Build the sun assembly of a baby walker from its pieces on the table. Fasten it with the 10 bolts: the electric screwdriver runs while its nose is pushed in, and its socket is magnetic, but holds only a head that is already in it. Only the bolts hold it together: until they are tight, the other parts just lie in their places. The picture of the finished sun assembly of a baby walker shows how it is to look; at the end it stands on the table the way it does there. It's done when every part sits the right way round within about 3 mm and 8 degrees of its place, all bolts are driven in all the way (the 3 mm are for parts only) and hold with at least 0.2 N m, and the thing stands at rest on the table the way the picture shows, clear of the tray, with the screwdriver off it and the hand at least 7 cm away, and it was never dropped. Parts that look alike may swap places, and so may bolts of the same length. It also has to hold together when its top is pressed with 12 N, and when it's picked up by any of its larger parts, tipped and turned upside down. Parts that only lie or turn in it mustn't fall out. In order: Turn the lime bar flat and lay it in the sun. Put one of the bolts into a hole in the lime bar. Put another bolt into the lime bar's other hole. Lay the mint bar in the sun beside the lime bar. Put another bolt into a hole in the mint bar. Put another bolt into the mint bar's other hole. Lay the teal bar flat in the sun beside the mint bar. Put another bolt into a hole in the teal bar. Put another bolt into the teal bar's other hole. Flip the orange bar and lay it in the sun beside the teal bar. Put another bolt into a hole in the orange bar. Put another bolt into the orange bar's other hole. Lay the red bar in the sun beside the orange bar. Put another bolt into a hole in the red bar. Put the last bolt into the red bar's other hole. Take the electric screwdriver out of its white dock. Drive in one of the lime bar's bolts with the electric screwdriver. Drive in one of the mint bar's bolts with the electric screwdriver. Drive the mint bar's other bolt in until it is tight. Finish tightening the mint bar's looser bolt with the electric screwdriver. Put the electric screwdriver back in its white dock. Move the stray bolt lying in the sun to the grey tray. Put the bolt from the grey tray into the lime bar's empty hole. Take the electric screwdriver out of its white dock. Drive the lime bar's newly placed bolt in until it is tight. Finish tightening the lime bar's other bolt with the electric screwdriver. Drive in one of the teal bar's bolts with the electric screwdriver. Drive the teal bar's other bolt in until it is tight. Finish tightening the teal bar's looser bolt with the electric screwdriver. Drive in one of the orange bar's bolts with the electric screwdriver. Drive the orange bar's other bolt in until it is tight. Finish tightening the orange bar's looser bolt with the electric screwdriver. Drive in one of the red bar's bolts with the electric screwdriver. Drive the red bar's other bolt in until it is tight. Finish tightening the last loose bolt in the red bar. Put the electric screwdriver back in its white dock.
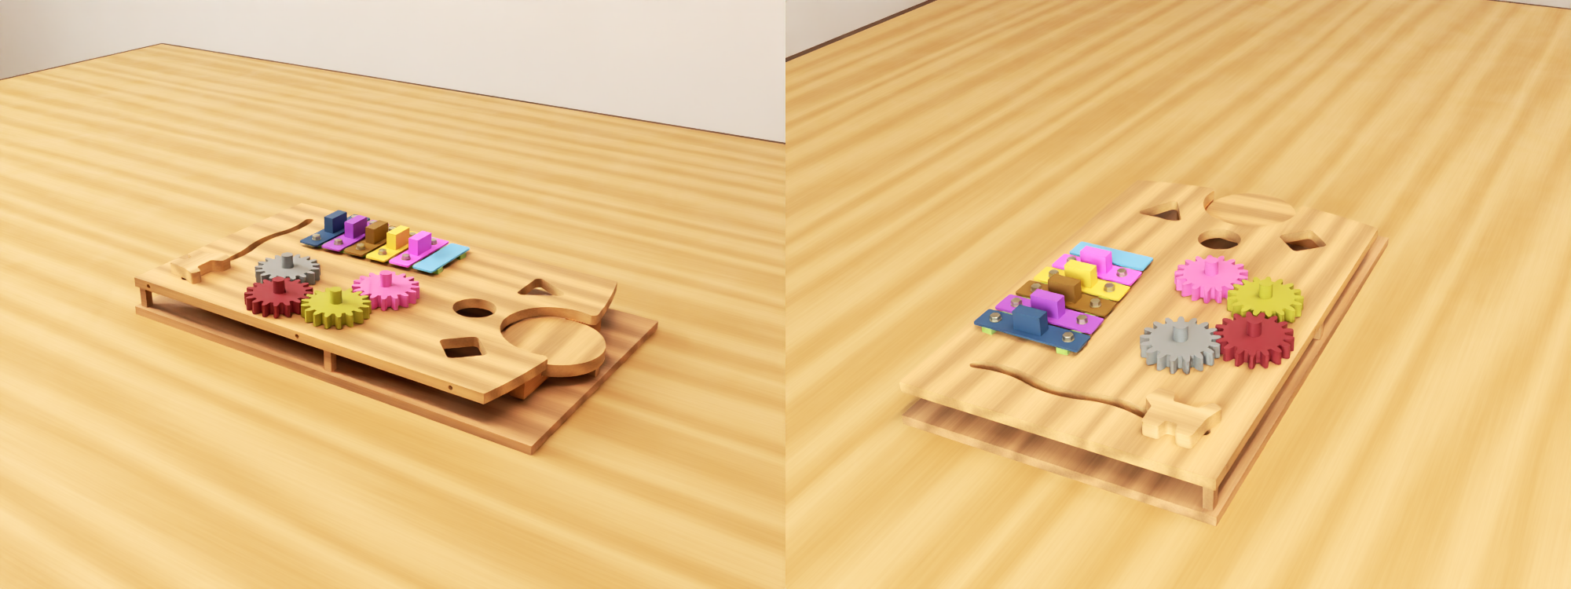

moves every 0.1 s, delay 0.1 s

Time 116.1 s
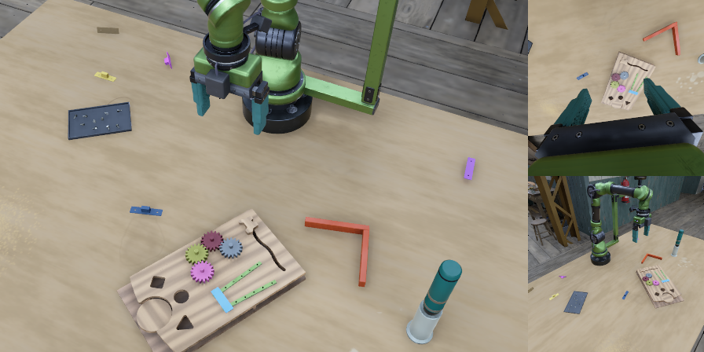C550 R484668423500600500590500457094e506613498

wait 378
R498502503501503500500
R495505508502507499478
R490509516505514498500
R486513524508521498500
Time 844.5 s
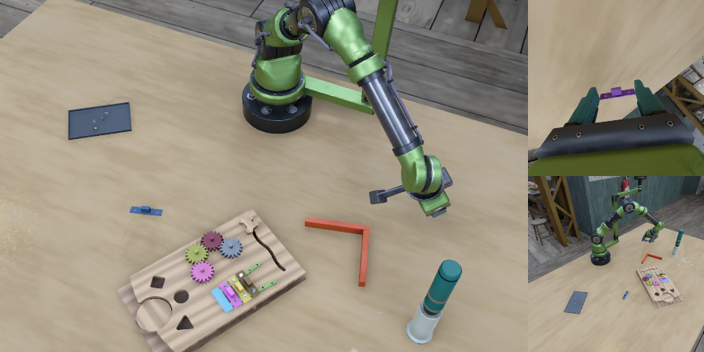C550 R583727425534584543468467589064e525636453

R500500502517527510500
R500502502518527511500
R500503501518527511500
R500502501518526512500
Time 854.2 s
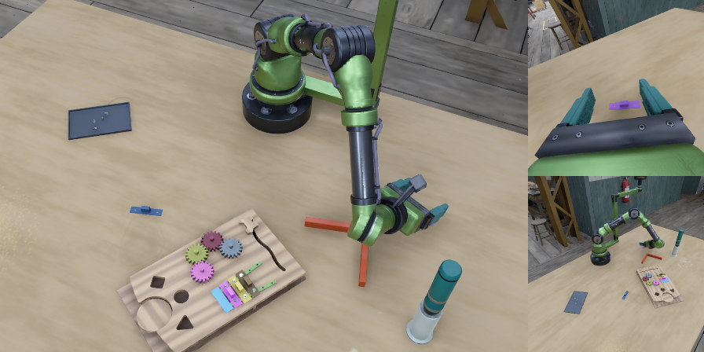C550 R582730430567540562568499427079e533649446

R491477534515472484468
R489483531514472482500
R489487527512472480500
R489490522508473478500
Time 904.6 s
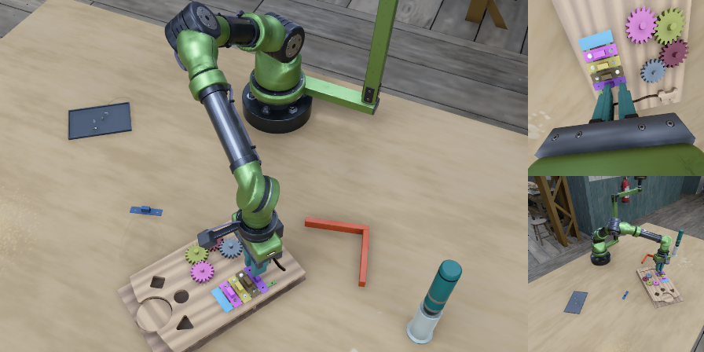C550 R493730389495600502454496589012e469646456

R474498529505531514500
R474498529504531514500e506488508
R473499528502531515500
R473499527501531516500
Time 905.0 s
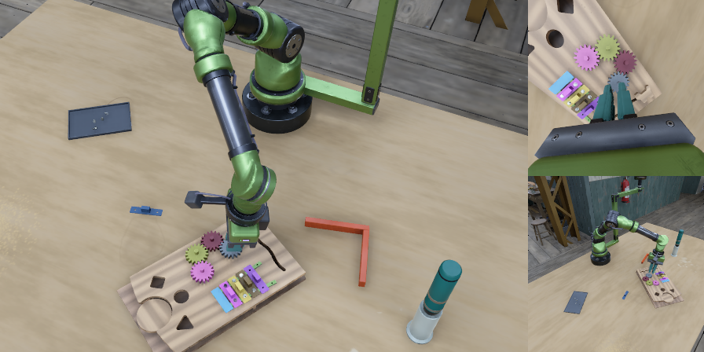C550 R483729399482597513493486599012e472639460

R474499526500530516500
R474499527500530516500e502495504
R474499528499530516500
R474499528499530517500
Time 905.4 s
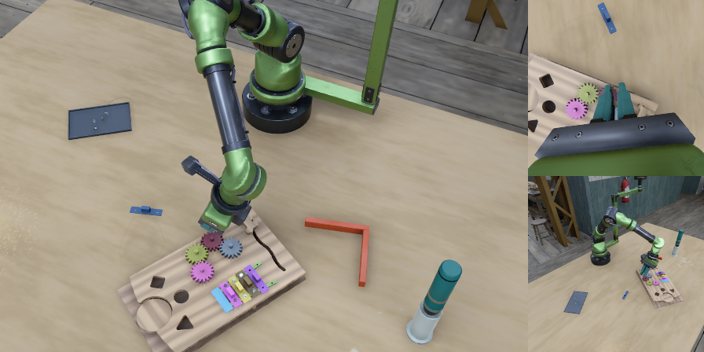C550 R470728413467590528548491587012e475635462

R475498529498530518500
R476499530497529518500
R476500529497528519500
R476499528497528519500e496501501
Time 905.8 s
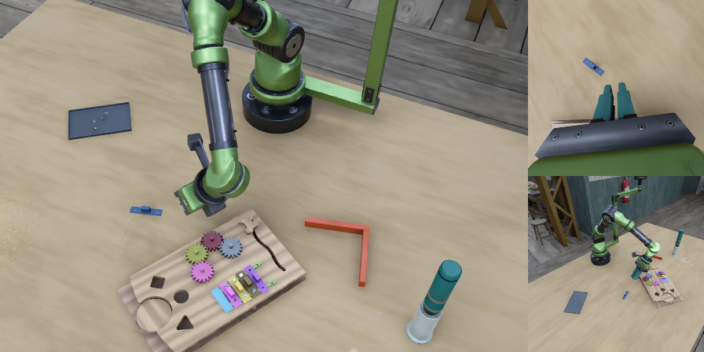C550 R460728425461583540579508561012e476633464

R477498528496528519500
R477498529496528520500
R478497528496527521500
R478497527496527521500
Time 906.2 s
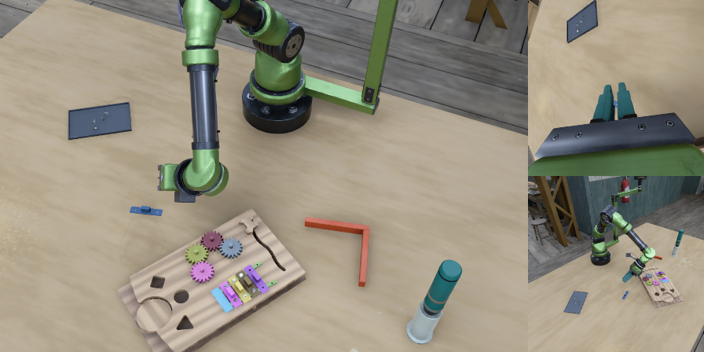C550 R448727439459572556590539517012e474634465

R478497527495526522500
R478497528495525523500
R477496529495525523500e491502505
R477497529494525523500
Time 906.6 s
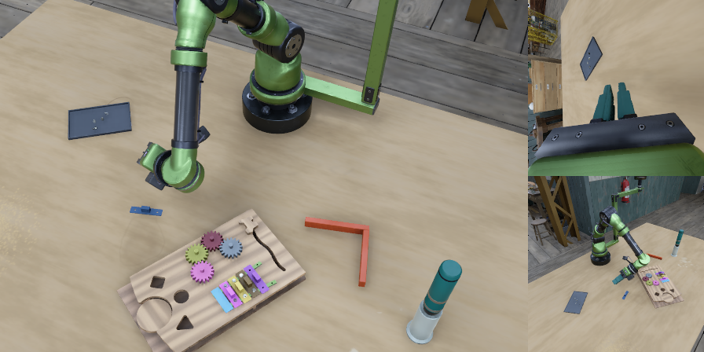C550 R439726452461562568571567480012e473634466

R477498529493524524500
R478498530493523525500
R477498531493522525500
R477500530493521525500
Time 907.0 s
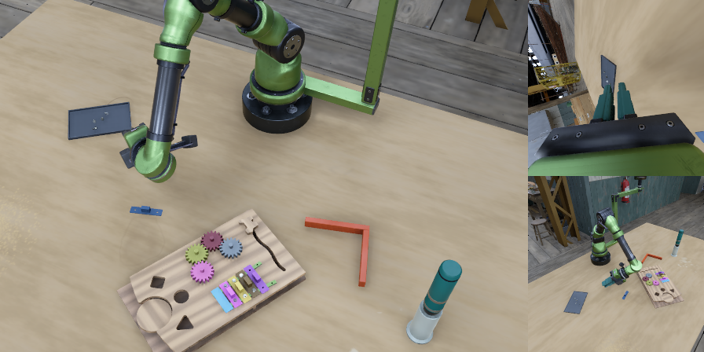C550 R430724464466556576536582455012e469634469

R477501530492521526500e488501512
R477501530491520526500
R476501529490520526500
R475501529489519526500
